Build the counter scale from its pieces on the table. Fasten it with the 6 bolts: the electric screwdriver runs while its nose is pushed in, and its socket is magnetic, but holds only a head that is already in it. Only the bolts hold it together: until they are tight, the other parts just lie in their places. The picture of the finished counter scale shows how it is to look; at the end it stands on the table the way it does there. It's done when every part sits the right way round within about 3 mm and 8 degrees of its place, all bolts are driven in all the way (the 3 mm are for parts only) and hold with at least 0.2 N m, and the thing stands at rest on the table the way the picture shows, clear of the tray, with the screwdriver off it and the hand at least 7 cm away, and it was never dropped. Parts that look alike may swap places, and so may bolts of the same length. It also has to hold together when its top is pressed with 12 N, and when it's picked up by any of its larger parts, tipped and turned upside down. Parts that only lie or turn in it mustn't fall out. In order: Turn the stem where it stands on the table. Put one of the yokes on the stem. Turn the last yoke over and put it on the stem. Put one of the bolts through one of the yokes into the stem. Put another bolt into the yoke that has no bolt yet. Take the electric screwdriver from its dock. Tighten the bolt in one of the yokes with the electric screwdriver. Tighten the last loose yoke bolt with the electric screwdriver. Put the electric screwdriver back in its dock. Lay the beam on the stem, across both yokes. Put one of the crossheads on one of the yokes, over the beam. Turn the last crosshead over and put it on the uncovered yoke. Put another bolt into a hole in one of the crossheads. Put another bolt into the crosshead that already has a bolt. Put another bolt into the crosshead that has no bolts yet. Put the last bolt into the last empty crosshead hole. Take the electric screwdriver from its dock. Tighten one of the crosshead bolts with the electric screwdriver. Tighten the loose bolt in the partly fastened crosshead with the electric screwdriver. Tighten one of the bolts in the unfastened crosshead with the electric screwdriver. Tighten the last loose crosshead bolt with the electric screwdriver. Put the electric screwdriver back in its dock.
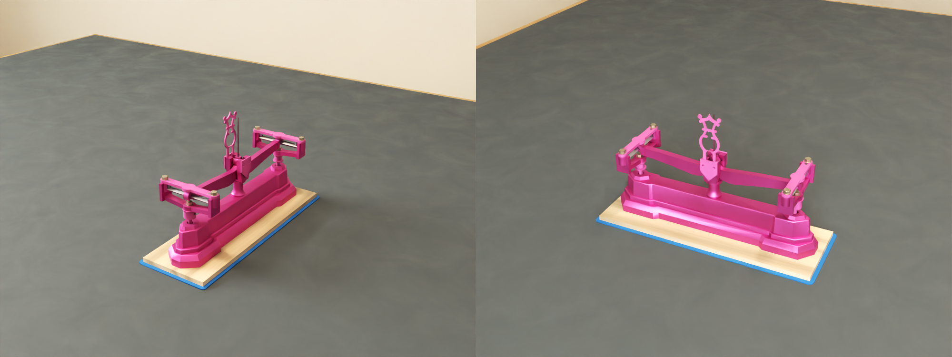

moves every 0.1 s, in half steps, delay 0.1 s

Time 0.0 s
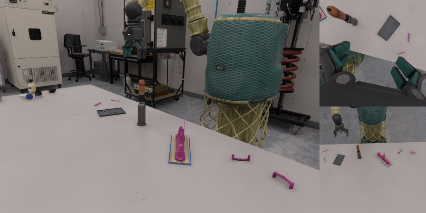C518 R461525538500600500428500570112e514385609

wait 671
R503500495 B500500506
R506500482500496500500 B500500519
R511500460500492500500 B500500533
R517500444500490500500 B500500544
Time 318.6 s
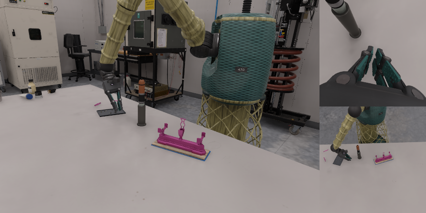C518 R441586509529589465410513458010e483436493

R456514587526526522500
R454518588526528520500
R457520583525526518500e494530483
R463522573522524515500
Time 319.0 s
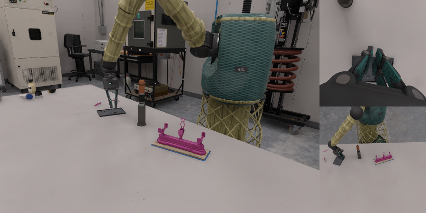C518 R431589528510597478402505479010e483440489

R474522558519520512500
R486524541514514507500
R494520524507508504500
R501512510
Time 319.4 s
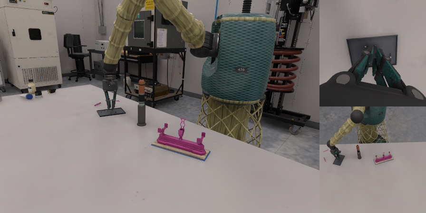C518 R427594537502599487400501490010e481447487

hold
R504500499
R502500500
hold
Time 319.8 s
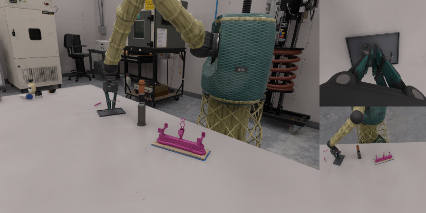C518 R427595538502599488400500490010e480447487

hold
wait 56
R502500500
R501502498500502500500
R501506498500504500500
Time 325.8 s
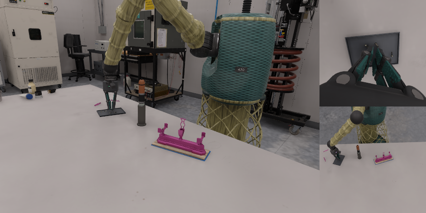C518 R427595538502599488400500490010e480447486

R500510500500504500500
R500512500500504500500
R500512500500504500500
R500508500
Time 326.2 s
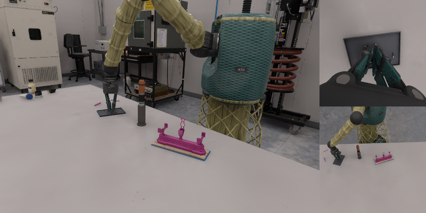C518 R427597537502599488400501493011e479449486

hold
R500500500
R500500500500500500490
hold
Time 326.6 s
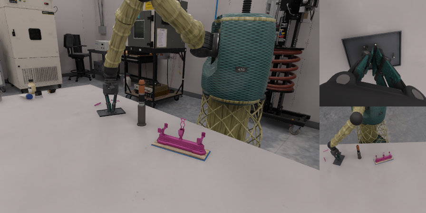C518 R427598537501599488400501494010e479449486

R500494500
R502500500
hold
hold
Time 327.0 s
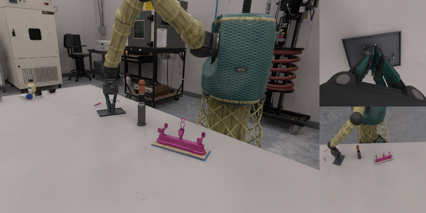C518 R427598537501599488400501494006e479449486

R500500500
R500498500
R500496500
R502492500
R502488500
R502486500
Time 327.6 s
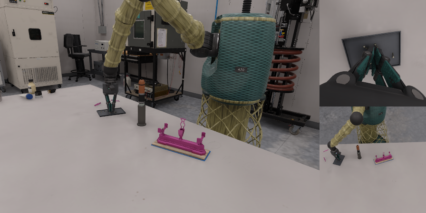C518 R427597537502599488400501494006e480449486

R500486500
R500490500
hold
hold
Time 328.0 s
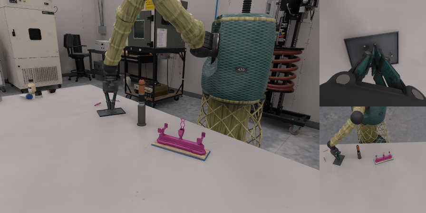C518 R427595537502599488400501494006e481447486

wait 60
Re501496504
Re493480522
Re484462541
Re478456553
